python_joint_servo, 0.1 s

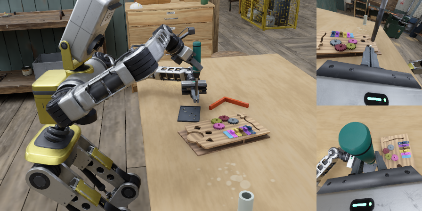R joints 121 4 -92 89 -98 66 -118, 480 134 251, 61 36 -71, 51 -86 0, 33. L joints 45 54 -45 90 -38 62 -79, 480 148 95, 9 -98 -17, -100 -9 0, 2. Torso joints 239. Base. Camera 447 -1137 691, -9 90 -43, 100 8 -4
right.servo_j([2.109, 0.075, -1.609, 1.553, -1.714, 1.155, -2.057])
right.gripper.move(0.033)
left.servo_j([0.790, 0.949, -0.786, 1.567, -0.664, 1.088, -1.370])
left.gripper.move(0.002)
torso.move(0.239)
base.move(0.000, 0.000, 0.000)

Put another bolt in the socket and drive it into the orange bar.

right.servo_j([2.105, 0.078, -1.613, 1.558, -1.721, 1.151, -2.053])
right.gripper.move(0.001)
left.servo_j([0.790, 0.944, -0.788, 1.570, -0.667, 1.081, -1.367])
left.gripper.move(0.000)
